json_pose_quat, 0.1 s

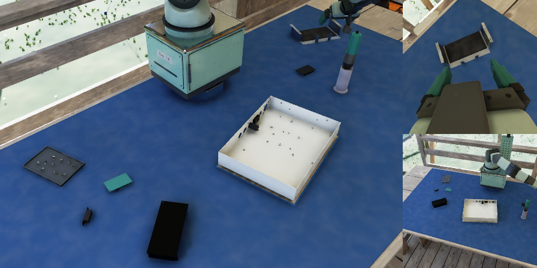R 161 569 121, -53 40 -75, 61 80 -1, 94. Camera 876 -760 830, -55 49 -68, 67 74 0
{"arm": {"position": [0.161, 0.569, 0.121], "rotation": [0.337, -0.300, -0.885, -0.111], "gripper": 0.094}}

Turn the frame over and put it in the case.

{"arm": {"position": [0.147, 0.574, 0.077], "rotation": [0.359, -0.235, -0.898, -0.094]}}
